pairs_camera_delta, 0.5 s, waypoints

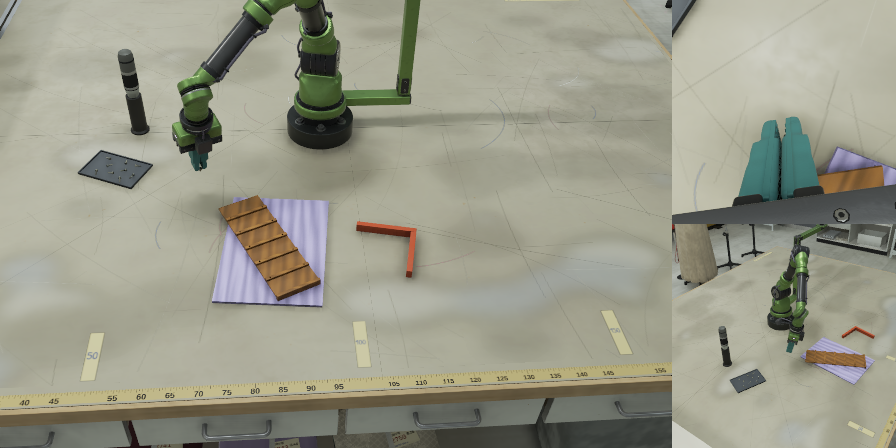R -308 -139 1579, -12 58 81, 87 -33 37, 6. Camera 1079, 2 -73 -68

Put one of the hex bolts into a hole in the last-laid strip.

position x=+125 y=+43 z=-26 rotation rx=-20.9 ry=+8.4 rz=-9.7 grip=-3
